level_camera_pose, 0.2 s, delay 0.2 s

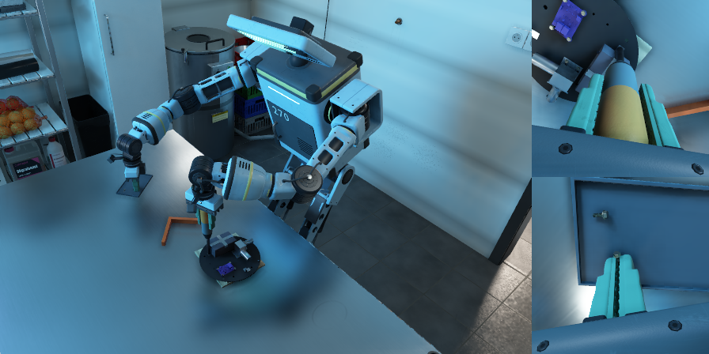R -469 1098 1360, 0 100 0, -12 0 99, 2. L -143 948 1009, 3 100 2, -86 1 51, 34. Base. Camera 1113, 3 60 80, 100 -5 0
R383775590500600500488500599002 L464737502503600502414501551034 B500500500

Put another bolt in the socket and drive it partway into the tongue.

R383770590501600500490500600003 L464736502503600502414501551000
